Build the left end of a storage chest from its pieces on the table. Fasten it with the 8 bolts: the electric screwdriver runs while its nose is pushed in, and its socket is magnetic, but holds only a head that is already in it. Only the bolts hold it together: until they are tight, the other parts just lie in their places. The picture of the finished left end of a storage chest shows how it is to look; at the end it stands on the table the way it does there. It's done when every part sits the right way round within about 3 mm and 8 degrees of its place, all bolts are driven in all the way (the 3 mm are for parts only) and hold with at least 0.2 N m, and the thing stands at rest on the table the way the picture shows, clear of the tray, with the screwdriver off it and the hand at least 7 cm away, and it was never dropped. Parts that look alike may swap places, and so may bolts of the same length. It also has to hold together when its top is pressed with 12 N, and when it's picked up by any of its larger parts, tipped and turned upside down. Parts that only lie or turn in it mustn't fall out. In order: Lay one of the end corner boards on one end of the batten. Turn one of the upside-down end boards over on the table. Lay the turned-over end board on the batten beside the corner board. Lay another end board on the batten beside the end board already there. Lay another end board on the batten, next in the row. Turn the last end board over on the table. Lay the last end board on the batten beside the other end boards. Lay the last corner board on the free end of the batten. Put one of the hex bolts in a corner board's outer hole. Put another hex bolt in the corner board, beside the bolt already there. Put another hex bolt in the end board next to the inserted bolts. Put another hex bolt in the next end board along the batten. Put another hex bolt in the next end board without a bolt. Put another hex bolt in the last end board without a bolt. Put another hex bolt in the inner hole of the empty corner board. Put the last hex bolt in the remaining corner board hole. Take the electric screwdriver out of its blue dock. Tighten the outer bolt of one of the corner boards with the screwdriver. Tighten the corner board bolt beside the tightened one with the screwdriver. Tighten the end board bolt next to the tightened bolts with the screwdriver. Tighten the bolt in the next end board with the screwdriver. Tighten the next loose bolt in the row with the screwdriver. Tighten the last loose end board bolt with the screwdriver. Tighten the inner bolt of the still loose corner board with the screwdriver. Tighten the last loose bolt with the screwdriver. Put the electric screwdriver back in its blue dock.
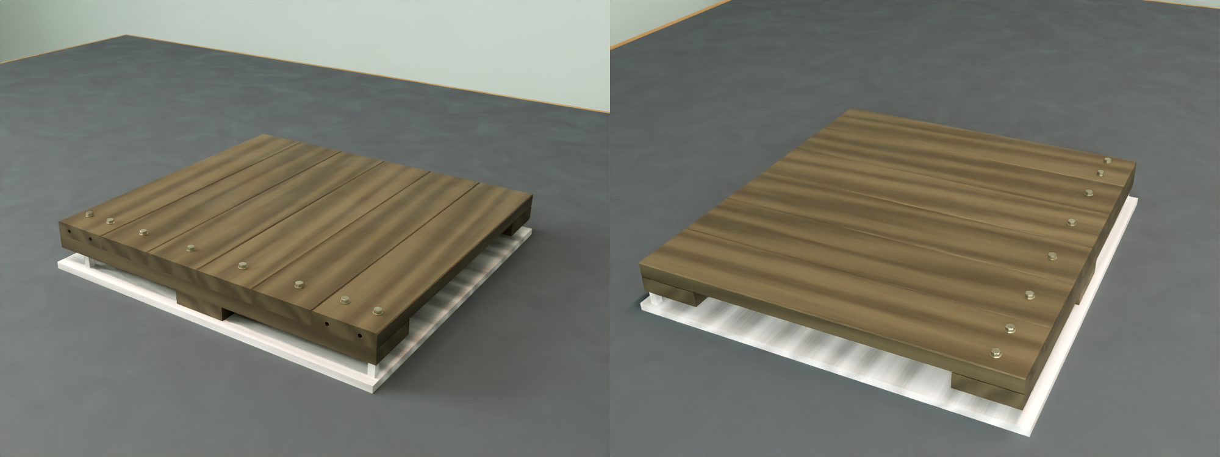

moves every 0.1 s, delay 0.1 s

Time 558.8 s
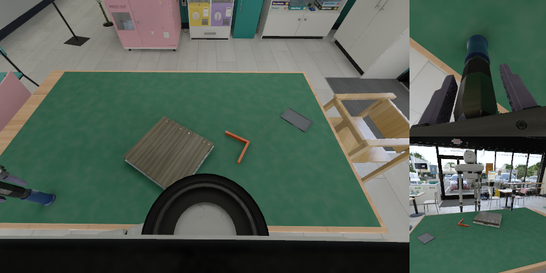C558 R337641282501600500559500581050e411569232

R500500500500500500460
R500500500501500500490
R500500500501500500490
R500500501500500500490
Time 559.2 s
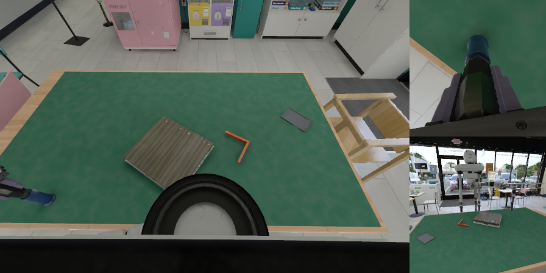C558 R337641282501600500559500581034e411569231

hold
hold
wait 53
R500495500
R500489501
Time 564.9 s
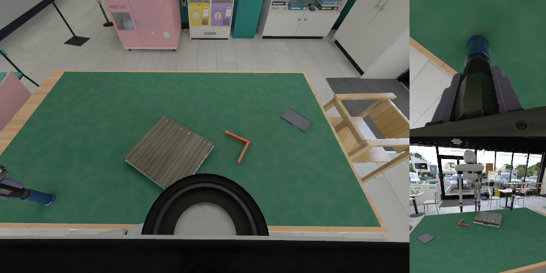C558 R337641282501600499559500581034e411569232

R500475500
R500462499
R500450499
R501445500
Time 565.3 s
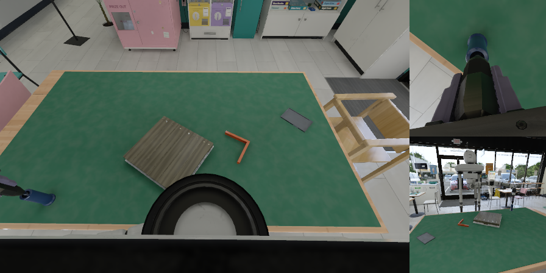C558 R337632282501600500559500581034e412565231

R502443502500501500500
R506445506500502500500
R517455515500507500500
R529467526500512500500
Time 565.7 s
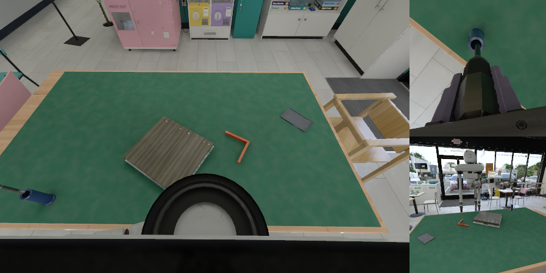C558 R338610283501600500560500580034e413554232

R537482533500515500500
R541494536500516500500
R542501538500517499500
R542502539500517499500
